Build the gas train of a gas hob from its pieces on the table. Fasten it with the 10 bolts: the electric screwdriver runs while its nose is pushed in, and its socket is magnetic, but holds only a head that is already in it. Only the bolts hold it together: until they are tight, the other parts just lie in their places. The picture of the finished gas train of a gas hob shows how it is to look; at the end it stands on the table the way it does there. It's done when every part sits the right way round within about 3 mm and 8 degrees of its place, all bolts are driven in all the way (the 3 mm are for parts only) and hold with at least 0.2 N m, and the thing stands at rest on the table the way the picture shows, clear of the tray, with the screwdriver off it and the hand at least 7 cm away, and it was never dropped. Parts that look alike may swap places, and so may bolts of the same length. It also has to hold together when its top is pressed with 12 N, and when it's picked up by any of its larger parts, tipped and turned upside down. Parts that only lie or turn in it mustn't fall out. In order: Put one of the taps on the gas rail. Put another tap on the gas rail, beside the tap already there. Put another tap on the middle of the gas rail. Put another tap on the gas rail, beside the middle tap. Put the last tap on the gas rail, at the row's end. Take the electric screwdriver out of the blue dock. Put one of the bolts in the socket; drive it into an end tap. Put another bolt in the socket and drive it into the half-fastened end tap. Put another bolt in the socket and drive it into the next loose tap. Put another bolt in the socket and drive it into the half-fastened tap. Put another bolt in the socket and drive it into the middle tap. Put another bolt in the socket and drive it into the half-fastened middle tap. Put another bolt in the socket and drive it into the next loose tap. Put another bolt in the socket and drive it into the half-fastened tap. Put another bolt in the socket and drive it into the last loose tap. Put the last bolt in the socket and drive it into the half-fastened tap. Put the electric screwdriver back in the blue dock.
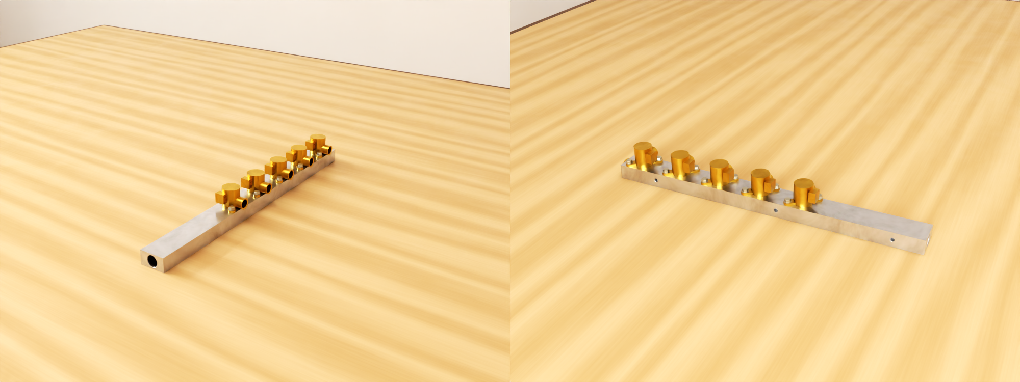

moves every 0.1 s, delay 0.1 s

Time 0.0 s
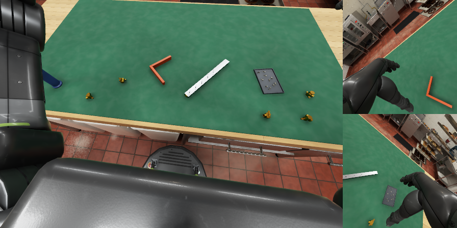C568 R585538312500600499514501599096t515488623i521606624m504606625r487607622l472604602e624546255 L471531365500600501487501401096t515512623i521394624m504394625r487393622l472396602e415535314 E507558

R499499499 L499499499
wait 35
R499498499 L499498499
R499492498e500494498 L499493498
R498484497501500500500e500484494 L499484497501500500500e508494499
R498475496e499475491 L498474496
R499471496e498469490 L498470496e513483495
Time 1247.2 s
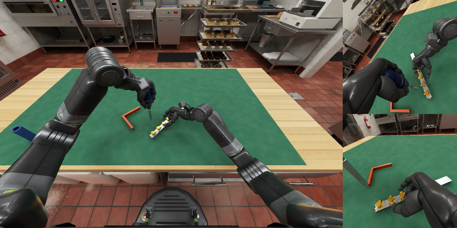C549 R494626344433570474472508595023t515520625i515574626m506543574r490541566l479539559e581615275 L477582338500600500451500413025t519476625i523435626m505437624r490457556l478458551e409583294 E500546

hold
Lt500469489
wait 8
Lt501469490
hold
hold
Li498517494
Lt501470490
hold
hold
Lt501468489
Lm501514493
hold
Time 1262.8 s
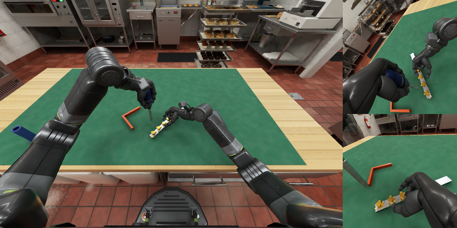C549 R494626344433570474472508595023t515520625i515574626m506543574r490541566l479539559e581615275 L477582338500600500451500413025t520476625i524436626m507437624r490457556l478458551e409583294 E500546

R506496497501500497500 L494498498500499500500
R512494495503499494500 L487498498500498500500
R521491493505498490500 L478497498500496500500
R528489492506498487500 L470496496500495500500
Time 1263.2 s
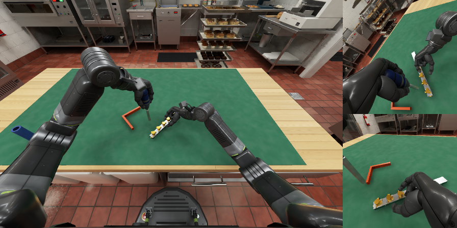C549 R498624343439576476471507595023t515520625i515574626m506543574r490541566l479539559e585614276 L472582337500600500453500411025t520476625i524436626m507437624r490457556l478458551e405583292 E500546

R537486490507498483500 L461495496500493500500
R542484488508497480500 L456495496500492500500
R544483486509497478500 L455494496500492500500
R544484485509497478500 L455494497500492500500
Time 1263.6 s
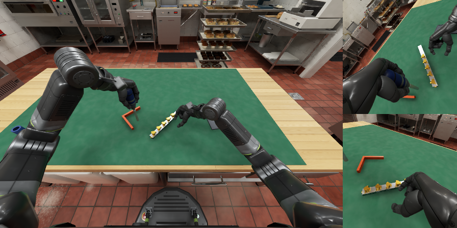C549 R515619339461591484470504595023t515520625i515574626m506543574r490541566l479539559e596607276 L455580336500600501463501407025t520476625i524436626m507437624r490457556l478458551e394582283 E500546

R543484485509497478500 L455495497500492500500
R541485487508497479500 L454496497500492500500
R536486489507497481500 L454496497500492501500
R531489490506497484500 L453495496500491501500
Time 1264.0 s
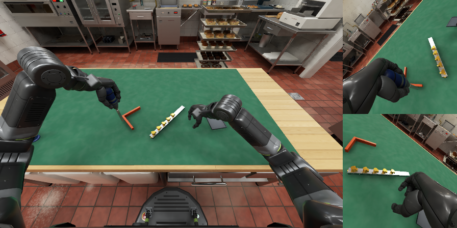C549 R532614335489599495467501594023t515520625i515574626m506543574r490541566l479539559e607599276 L437579335500600501473501404025t520476625i524436626m507437624r490457556l478458551e383580272 E500546

R522492493504498489500 L454495496500491500500
R515495495503499493500 L453496496500492500500i496517494
R507497497 L454497496500492500500
L455496496500492501500t501469489
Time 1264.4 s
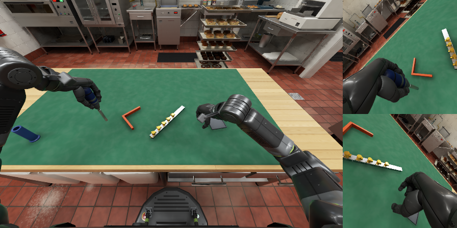C549 R539612333501600500465500594023t515520625i515574626m506543574r490541566l479539559e611596275 L418578334501600501485501401025t520476625i523436626m507437624r490457556l478458551e375576259 E500546

L455496496500491501500t501468489
L455496497500492501500t501467488
L454496496500492500500m499514493
L455496496500492500500
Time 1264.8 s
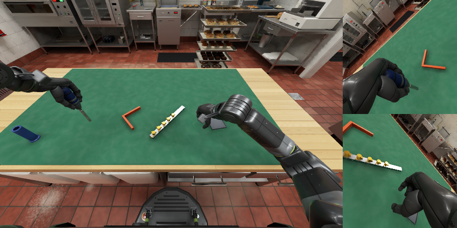C549 R540612333500600500465501594023t515520625i515574626m506543574r490541566l479539559e611596275 L399578332500600500496500400025t521476625i523435626m507437624r490457556l478458551e370570247 E500546

L454496496500491500500t500467488
L454496496500491501500
L454496496500492501500i498518494
L455496495500492501500
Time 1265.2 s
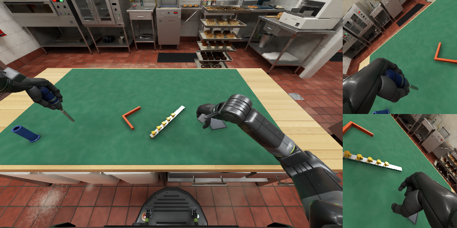C549 R539612333500600500465501594023t515520625i515574626m506543574r490541566l479539559e611596275 L383577331500600500507500400025t520476625i522435626m506437624r490457556l478458551e368566241 E500546

L455496495500492500500
L456495496500492500500
L456496496500492501500
L456496496500491501500t499467488
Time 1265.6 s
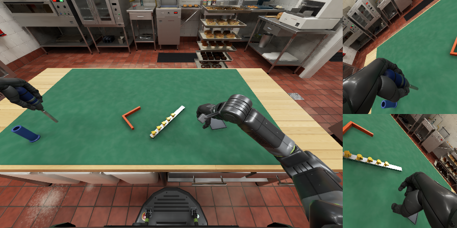C549 R540612333500600500465501594023t515520625i515574626m506543574r490541566l479539559e611596275 L364576329501600501518500402025t520476625i522435626m506437624r490457556l478458551e368567238 E500546

L455496496500491501500
L455494496500492501500
L454493496500492501500
L456494496500492501500
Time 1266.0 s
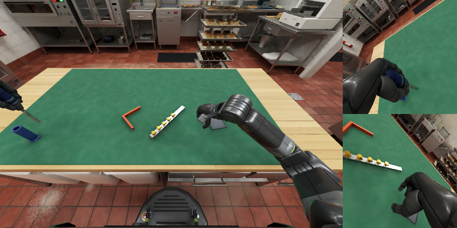C549 R540612333500600500465501594023t515520625i515574626m506543574r490541566l479539559e611596275 L343575327500600500531500405025t520476625i522435626m506437624r490457556l478458551e367562238 E500546

L458494497500492501500
L458494496500492501500
L457493496501492500500i499517494e503503521
Re502497502 L457495498501492500500
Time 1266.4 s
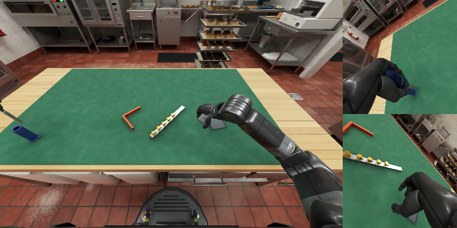C549 R540612333500600500465501594023t515520625i515574626m506543574r490541566l479539559e611596275 L325574326500600501541501409025t520476625i523436626m506437624r490457556l478458551e367558241 E500546

L460499499500492500500
L465501498500493501500
L475507498500495501500t500468489m499513494
L483511498500497501500
